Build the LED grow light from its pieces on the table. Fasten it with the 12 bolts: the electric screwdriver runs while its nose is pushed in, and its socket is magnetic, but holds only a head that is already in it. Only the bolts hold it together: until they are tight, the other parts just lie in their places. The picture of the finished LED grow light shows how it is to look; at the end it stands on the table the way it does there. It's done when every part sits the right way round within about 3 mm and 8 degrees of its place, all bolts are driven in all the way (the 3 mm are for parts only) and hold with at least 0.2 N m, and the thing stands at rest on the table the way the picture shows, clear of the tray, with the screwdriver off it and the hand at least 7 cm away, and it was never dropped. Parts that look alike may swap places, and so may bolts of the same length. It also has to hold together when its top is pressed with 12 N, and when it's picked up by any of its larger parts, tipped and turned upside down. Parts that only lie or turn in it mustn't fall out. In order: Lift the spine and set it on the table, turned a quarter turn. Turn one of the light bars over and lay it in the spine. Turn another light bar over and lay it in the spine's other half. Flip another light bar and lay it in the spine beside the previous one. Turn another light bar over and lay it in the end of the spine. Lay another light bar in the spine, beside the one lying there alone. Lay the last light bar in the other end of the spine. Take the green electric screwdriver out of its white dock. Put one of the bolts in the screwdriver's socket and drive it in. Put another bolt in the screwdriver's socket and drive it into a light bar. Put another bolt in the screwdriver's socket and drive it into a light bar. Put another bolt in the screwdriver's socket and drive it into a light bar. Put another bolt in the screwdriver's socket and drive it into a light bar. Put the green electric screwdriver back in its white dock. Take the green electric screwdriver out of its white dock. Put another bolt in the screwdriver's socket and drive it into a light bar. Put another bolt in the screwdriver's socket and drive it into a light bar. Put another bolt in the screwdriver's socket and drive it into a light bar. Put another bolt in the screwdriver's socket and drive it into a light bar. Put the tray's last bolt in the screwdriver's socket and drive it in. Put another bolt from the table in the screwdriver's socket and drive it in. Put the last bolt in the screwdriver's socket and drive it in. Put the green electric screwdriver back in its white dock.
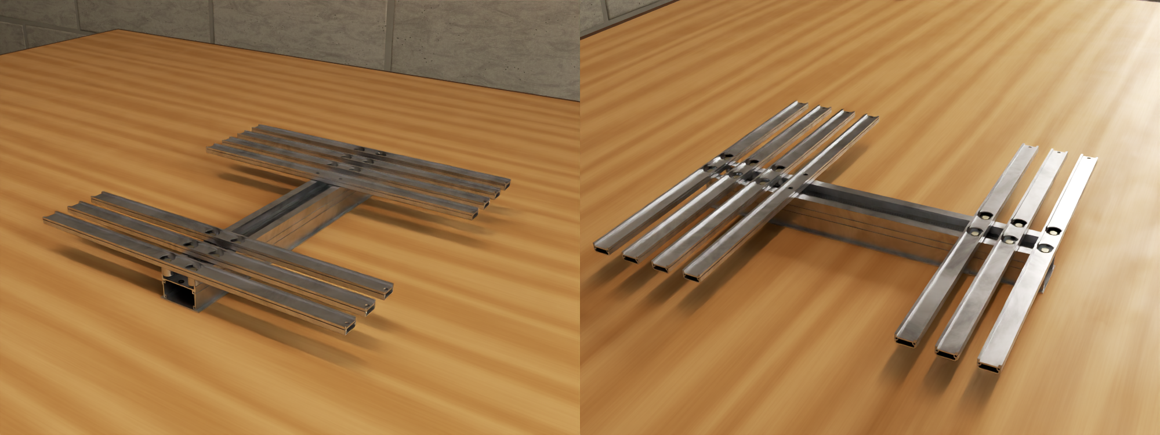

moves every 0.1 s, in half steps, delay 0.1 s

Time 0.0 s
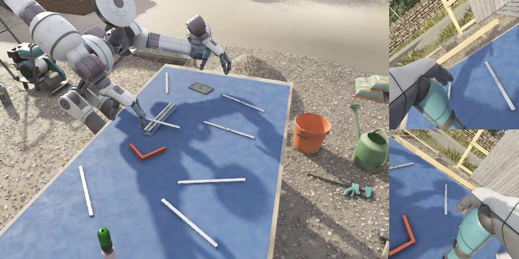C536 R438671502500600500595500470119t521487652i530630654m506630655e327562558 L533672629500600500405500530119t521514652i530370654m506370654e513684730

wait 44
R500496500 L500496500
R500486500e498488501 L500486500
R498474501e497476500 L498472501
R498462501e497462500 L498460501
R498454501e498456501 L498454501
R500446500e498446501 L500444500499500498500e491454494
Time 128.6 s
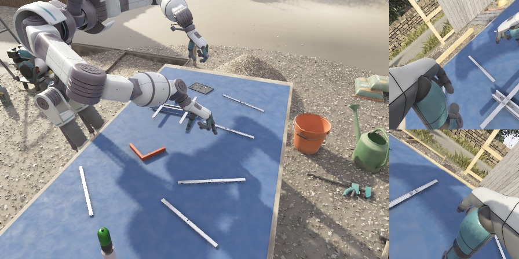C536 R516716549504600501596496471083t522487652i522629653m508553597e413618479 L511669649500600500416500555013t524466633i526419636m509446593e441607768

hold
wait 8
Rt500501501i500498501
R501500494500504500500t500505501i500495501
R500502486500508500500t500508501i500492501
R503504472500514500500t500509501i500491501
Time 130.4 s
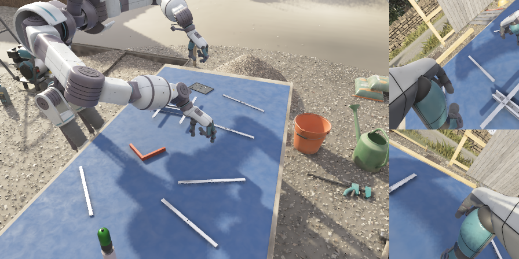C536 R517719533504600500584497446052t521508653i521605654m508555593e411621478 L511669648500600500416500555013t524466633i526419636m509446593e441607768

R509510424498540500500t501510490i502490486
R509510424498540500500t502510484i503492485
R509514424498540502500t502507487i502492491e505510505
R511512427498540502500t501507490i502491496
R511510427498540500500t500508495i501490499
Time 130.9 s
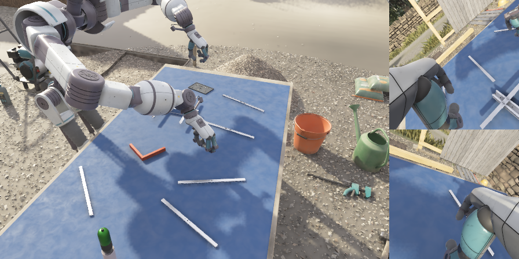C536 R520721514503600498561497421028t524523636i525588636m508555593e412623478 L511669648500600500416499555013t524466633i526419636m509446593e441607768

R509510424498540500500t500510497i501495499e510510510
R509510422498540500500t500508499i500496500
R509510424498540502500i500498500
R509510426498540502500t500501500
R510510429498538500500t500501500e517510519
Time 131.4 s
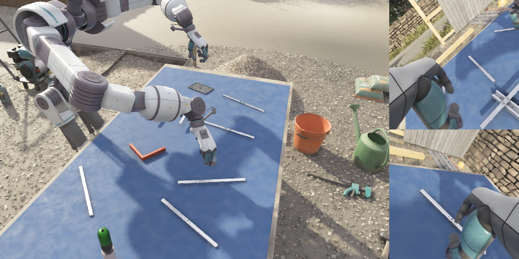C536 R522724495501600497529497404014t524534633i526581635m508555593e414627481 L511669648500600500416500555013t524466633i526419636m509446593e441607768

R508508439498532500500t500498500
R506504450498526500500t501501499i501496499m500500498
R503506468500518502500t501505498i501493498m500499496
R504502478498512500500t501508497i501492497
R502500490t500501501i500503501m500500502
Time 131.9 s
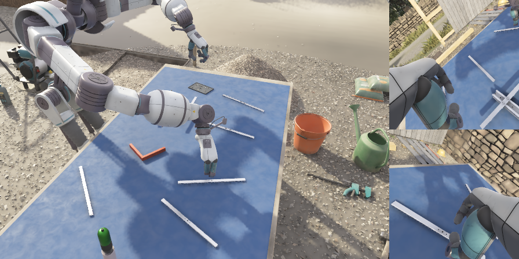C536 R523725483501600497508497400004t525539631i527574633m509554590e417629484 L511669648500600500416500555013t524466633i526419636m509446593e441606768

Ri499506502
hold
hold
Rt500499500
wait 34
R502502500
R504508499
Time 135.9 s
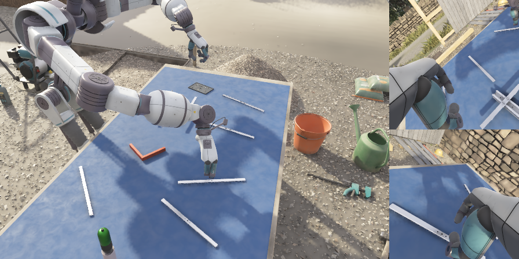C536 R523725483501600496508496400011t524536633i526581635m509555593e417629485 L511669648500600500416500555013t524466633i526419636m509446593e441606768

R508518499
R514528500
R518536501
R518540499e520520526
R514538498500498500500
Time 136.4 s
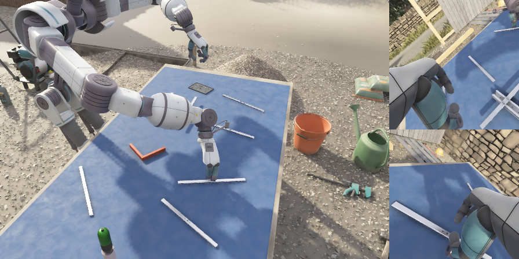C536 R526732483500600497508497400012t524536633i526581635m509555593e420634489 L511669649500600500416500555013t524466633i526419636m509446593e441606768

R510530500
R502526498500500500500
R500520500
R500514500
R500510500
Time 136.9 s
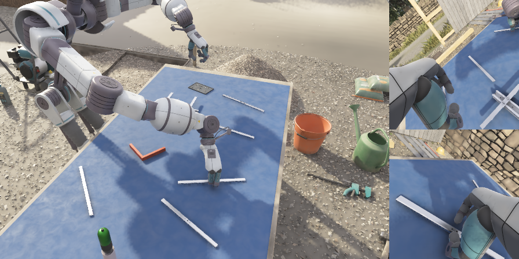C536 R528739483500600497508497400012t524536633i526581635m509555593e422637492 L511669648500600500416500555013t524466633i526419636m509446593e441606768

hold
R500502500
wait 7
R500502500
hold
R500504500
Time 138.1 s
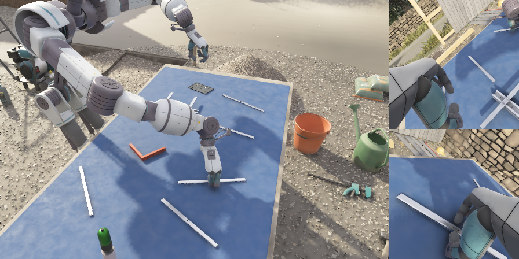C536 R528740483500600497508497400011t524536633i526581635m509555593e422638493 L511669649500600500416500555013t524466633i526419636m509446593e441606768

R500504500
R500500500
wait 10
R500498500
R500496500t500503500i501497500
Rt500505500i501495500
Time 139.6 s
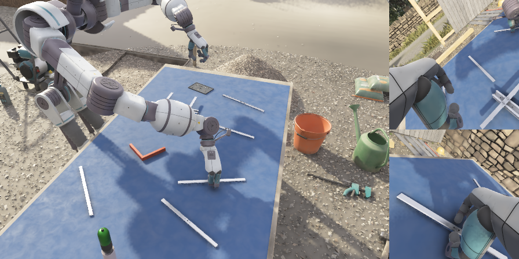C536 R528740483500600497508497400011t524536633i526581635m509555593e422638492 L511669648500600500416500555013t524466633i526419636m509446593e441606768

hold
Ri500495500
Ri500495500
Rt499502500i500495500
Rt500503500i501495500
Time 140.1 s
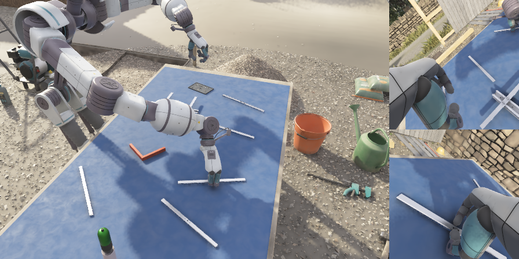C536 R528739483500600497508497400002t524541633i527572635m509555593e422637492 L511669648500600500416500555013t524466633i526419636m509446593e441606768

Rt500504500i501495500
Rt500501499i500499499
Rt500503498i500497498m500500497
Rt501504497i501496497m500499496
Rm500500496
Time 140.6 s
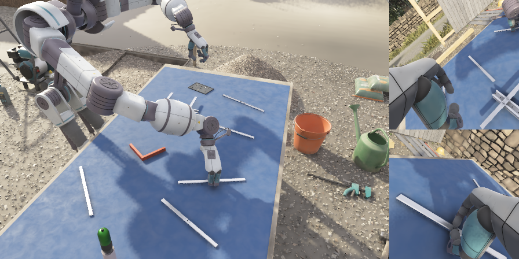C536 R528739483500600497508497400001t524541633i527571636m509555591e422637492 L511669649500600500416500555013t524466633i526419636m509446593e441606768

Rt501506498i501494498m500500496
Rm500500496
Rm500500496
Ri501495497m500500496
Rm500500496
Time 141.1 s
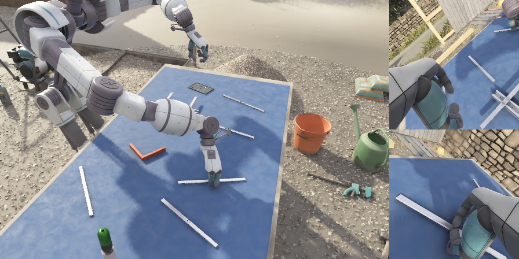C536 R528739483500600497508497400001t524541634i527571636m509554584e422637492 L511669649500600500416500555013t524466633i526419636m509446593e441606768

Rm500500496
hold
Rm500501498
Rm500501498
hold
hold
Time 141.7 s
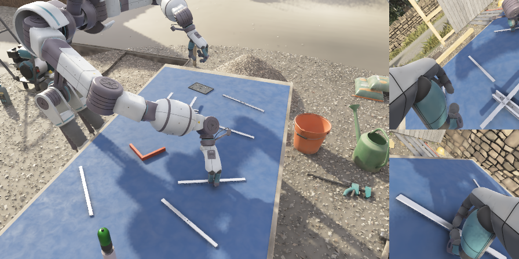C536 R528739483500600497508497400001t524541634i527571636m509555578e422637492 L511669649500600500416500555013t524466633i526419636m509446593e441606768

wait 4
R500500500
R500496500
R500490500
R500480500
R500470500
R500456502
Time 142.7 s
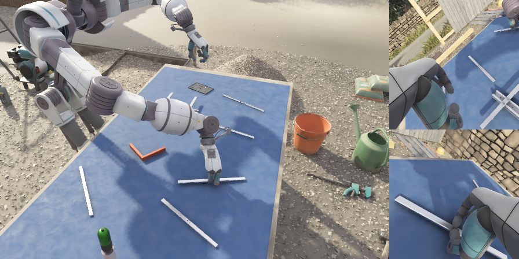C536 R528736483500600497509497400001t524541634i527571636m509555578e421636491 L511669648500600500416500555013t524466633i526419636m509446593e441606768

R498446502500498500500
R491436503500492500500e483458469
R481428505500484502500
R468420511502474502500
R455418515502464502500
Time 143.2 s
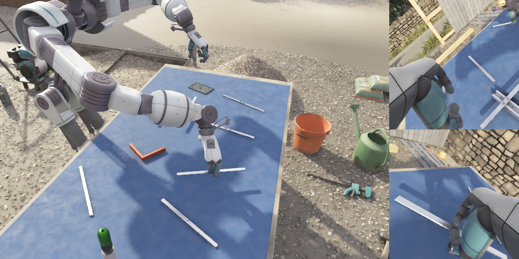C536 R525719484500600496519496402001t524541634i527571636m509555578e415626482 L511669649500600500416500555013t524466633i526419636m509446593e441606768

R444416517502456500500e417440427
R437416522504448501500
R433414525504446503500
R431416527504444503500e399448440
R432414527502444502500
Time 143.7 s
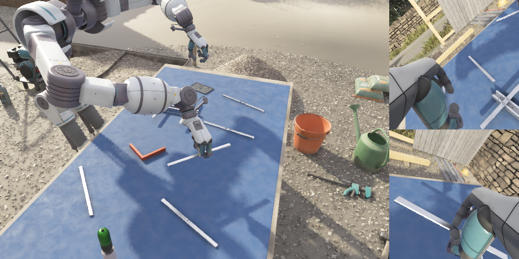C536 R509698490501600497559497419001t524541634i527571636m509555578e392612465 L511669648500600500416500555013t524466633i526419636m509446593e441606768

R433414523504444503500
R431418523504444503500e396462458
R432416521504444503500
R431416523504444503500
R433412525504444503500
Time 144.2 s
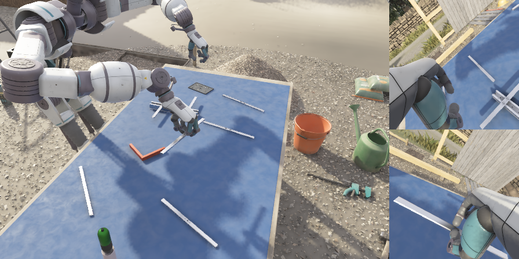C536 R492676496501600498590498456001t524541634i527571636m509555578e366603455 L511669648500600500416500555013t524466633i526419636m509446593e441607768

R437420524504448503500e411474485
R446428521504452503500 Le500498500
R457440515504462503500e442482492
R466466510504472503500
R483470507502482500500
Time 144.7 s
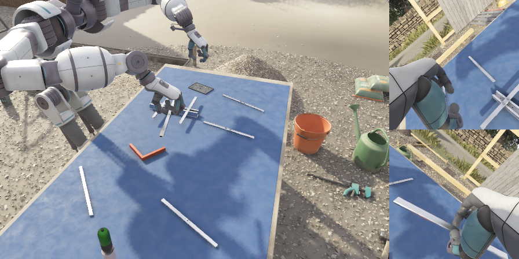C536 R479660501501600499600499491001t524541634i527571636m509555578e349598452 L511669649500600500416499555013t524466633i526419636m509446593e441607768

R493486503
hold
hold
hold
hold
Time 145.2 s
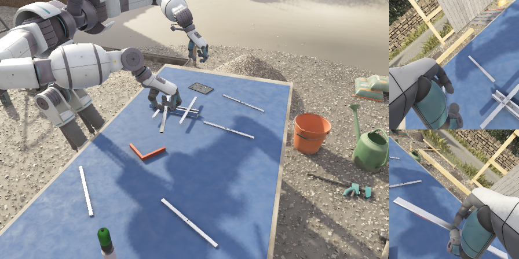C536 R478659501500600500600500495001t524541634i527571636m509555578e348598452 L511669648500600500416500555013t524466633i526419636m509446593e441607768

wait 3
B498502500
B495507500
B491513500
Ri500495498 B486518500
B482524500
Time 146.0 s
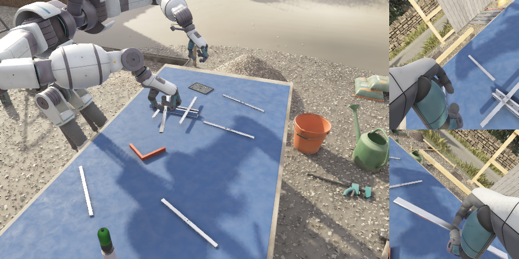C536 R477659505500600500600500495001t524541634i527571636m509555578e346598457 L509669653500600501416499555013t524466633i526419636m509446593e440607773

B479529500
B476532500
B474535500
B472537500
B471539500
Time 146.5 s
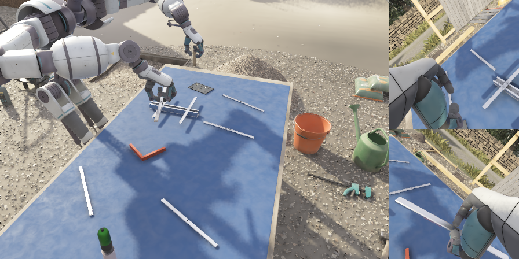C536 R471659523500600500600500495001t524541634i527571636m509555578e340598476 L503669671500600501416499555013t524466633i526419636m509446593e433607793

B471539500
B472538500
B473536500
B475534500
B477530500
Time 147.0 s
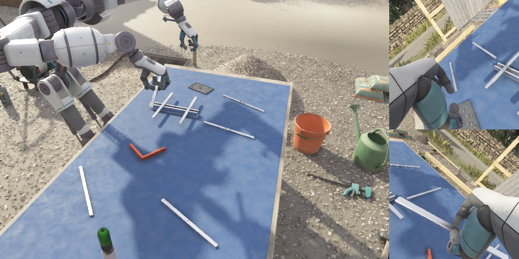C536 R462659548500600500600500495001t524541634i527571636m509555578e332598499 L495669696500600500416500555013t524466633i526419636m509446593e426607815

B480526500
B484521500
B488516500
B492510500
hold
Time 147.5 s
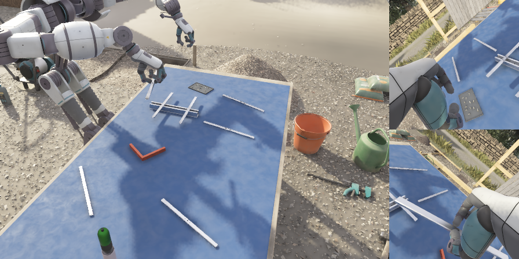C536 R458658560500600499600500495001t524541634i527571636m509555578e328598511 L491669707500600500416500555013t524466633i526419636m509446593e421607827

hold
hold
hold
hold
hold
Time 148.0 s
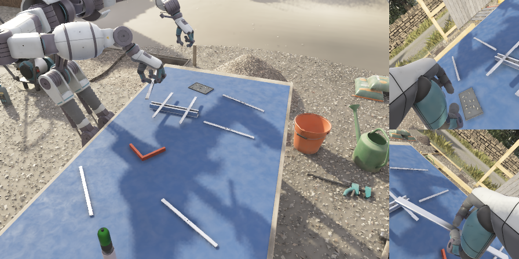C536 R458659559500600500600500495001t524541634i527571636m509555578e328598511 L491669707500600501416499555013t524466633i526419636m509446593e421607827

hold
hold
hold
hold
hold
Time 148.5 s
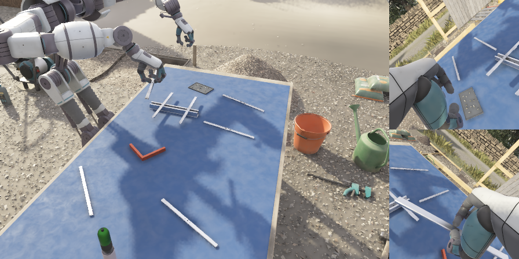C536 R458659560500600500600500495001t524541634i527571636m509555578e328598511 L491669707500600500416499555013t524466633i526419636m509446593e421607827

hold
hold
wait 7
Lt500503504i499495505m500500504
Lt500514514i500482516m499495524
Lt501529519i503465518m498469550
